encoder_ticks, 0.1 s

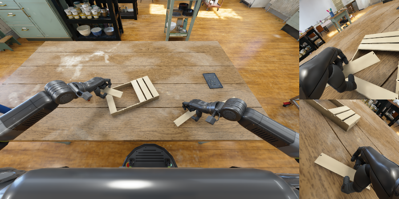R joints 5 69 -24 129 60 -48 13, 340 -224 781, -8 16 -98, 83 56 2, 30, tips 16 16 107, 16 78 107, 6 44 74, -10 41 66, -21 39 60. L joints 21 68 -28 124 55 -42 29, 449 237 860, 17 -27 -95, -91 33 -26, 20, tips 17 -22 107, 17 -69 108, 6 -45 63, -10 -43 56, -22 -42 51. Torso joints 246. Base. Head 0 53. Camera 103 0 1320, 53 0 -85, 0 -100 0
2103,2828,1778,3519,2736,1507,2198,30,16,16,107,16,78,107,6,44,74,-10,41,66,-21,39,60,2289,2820,1735,3457,2671,1567,2380,20,17,-22,107,17,-69,108,6,-45,63,-10,-43,56,-22,-42,51,246,0,0,2048,2049,2655

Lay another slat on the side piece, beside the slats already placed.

2103,2828,1778,3518,2736,1508,2198,30,16,16,107,16,78,108,6,44,74,-10,41,66,-21,39,60,2376,2766,1668,3413,2768,1541,2219,5,17,-29,104,18,-60,105,6,-45,63,-10,-42,57,-21,-41,51,246,0,0,2048,2049,2655
